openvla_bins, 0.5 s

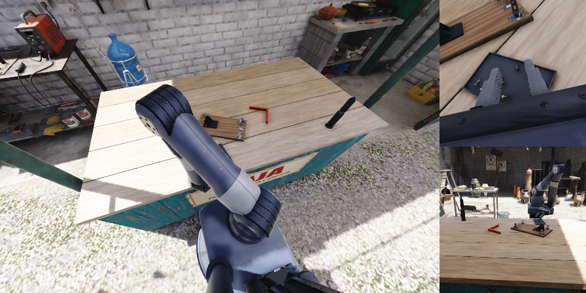R 13 50 771, 38 -41 83, 91 35 -24, 36. Base. Camera 1469, 0 -57 -82

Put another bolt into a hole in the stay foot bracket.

131 126 134 128 127 126 23 128 128 128
